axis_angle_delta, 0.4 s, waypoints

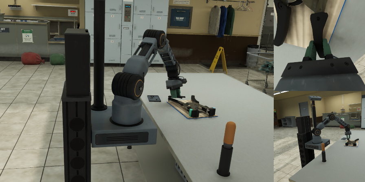R 434 378 60, 16 -19 -97, -87 -50 -5, 23. Base. Camera -151 -1150 567, 20 93 -29, 98 -20 5

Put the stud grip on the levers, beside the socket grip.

position: 0.0 0.0 -0.3; rotation: -0.56 -0.09 0.83 0.1; gripper: 0.0
base: 0.0 0.0 0.0
